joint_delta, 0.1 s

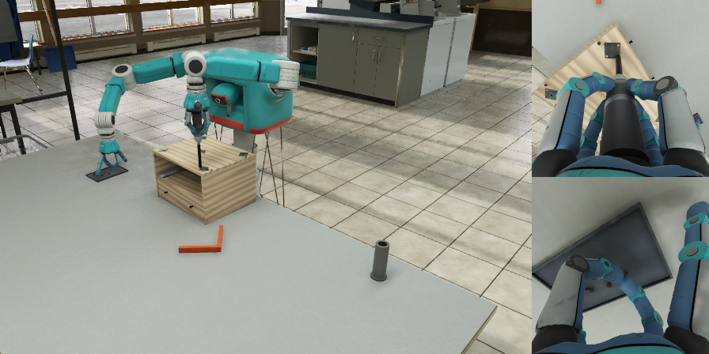R joints 70 52 -86 80 -93 67 119, 516 -298 781, 0 0 -100, -23 97 0, 0, tips 0 -5 111, 82 0 119, 0 6 111, -84 0 118. L joints 96 63 -74 81 -77 97 46, 527 296 1088, 3 -1 -100, 99 11 3, 22, tips 0 16 122, 17 0 122, 0 -20 122, -19 0 122. Torso joints 428. Base. Camera 1450 1383 1588, -68 -59 -43, -65 76 0

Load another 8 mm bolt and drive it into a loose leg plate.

R503500501500502504500500t500504497i499500500m500494496r504500502 L494499498502498494500485t499476484i465506473m497531478r537506471 B500500500
